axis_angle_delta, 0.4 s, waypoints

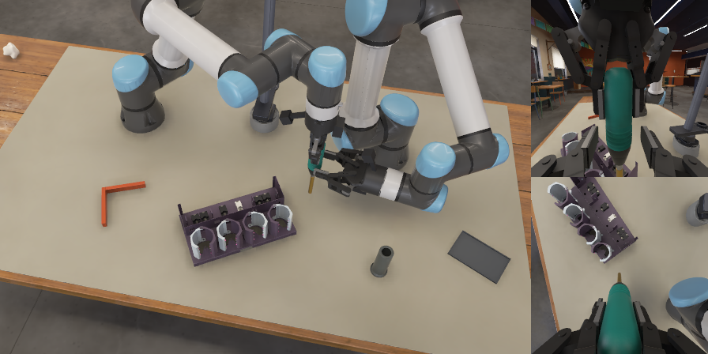R 355 203 1081, -1 1 -100, -100 8 1, 36. L 358 229 1036, -18 -98 0, -98 18 0, 56. Camera 1122 218 2011, -58 -11 -81, -19 98 0

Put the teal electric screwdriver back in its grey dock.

right position: 0.0 0.0 0.1; rotation: 0.94 0.34 -0.02 0.2; gripper: 2.6
left position: -0.4 -2.1 0.0; rotation: 0.42 -0.16 0.89 0.3
